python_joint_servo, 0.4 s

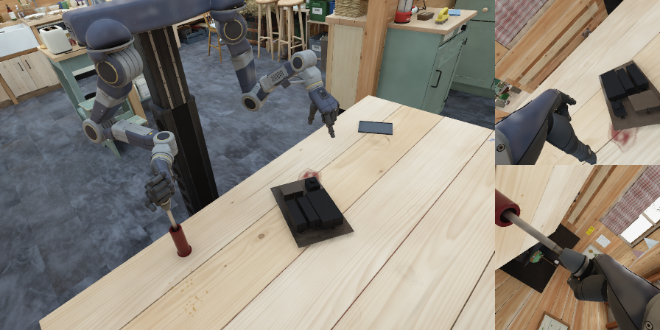R joints -29 -36 11 120 -84 -57 5, 356 -368 1032, 25 -97 -5, 97 26 -2, 0, tips 35 64 103, 20 37 69, 5 36 68, -9 34 62, -22 38 54. L joints 60 14 -44 115 23 -89 -16, 442 271 981, 0 0 -100, -99 17 0, 70, tips 15 12 123, 16 -102 125, 6 -44 75, -10 -40 66, -21 -39 60. Torso joints 676. Base. Camera 979 -474 1562, -63 47 -62, 66 74 -12
right.servo_j([-0.511, -0.632, 0.194, 2.103, -1.458, -1.002, 0.092])
right.gripper.move(0.000)
right.move_thumb(0.035, 0.064, 0.103)
right.move_index(0.020, 0.037, 0.069)
right.move_middle(0.005, 0.036, 0.068)
right.move_ring(-0.009, 0.034, 0.062)
right.move_little(-0.022, 0.038, 0.054)
left.servo_j([1.040, 0.249, -0.770, 2.006, 0.407, -1.555, -0.274])
left.gripper.move(0.070)
left.move_thumb(0.015, 0.012, 0.123)
left.move_index(0.016, -0.102, 0.125)
left.move_middle(0.006, -0.044, 0.075)
left.move_ring(-0.010, -0.040, 0.066)
left.move_little(-0.021, -0.039, 0.060)
torso.move(0.676)
base.move(0.000, 0.000, 0.000)

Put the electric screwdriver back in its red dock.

right.servo_j([-0.524, -0.620, 0.182, 1.937, -1.553, -1.014, 0.273])
right.move_thumb(0.034, 0.066, 0.102)
right.move_index(0.020, 0.044, 0.058)
right.move_middle(0.005, 0.044, 0.060)
right.move_ring(-0.009, 0.041, 0.054)
right.move_little(-0.021, 0.038, 0.054)
left.servo_j([1.041, 0.248, -0.770, 2.006, 0.407, -1.555, -0.275])
left.move_thumb(0.016, 0.011, 0.123)
left.move_index(0.016, -0.106, 0.123)
left.move_middle(0.006, -0.044, 0.074)
left.move_ring(-0.010, -0.041, 0.065)
left.move_little(-0.021, -0.040, 0.060)
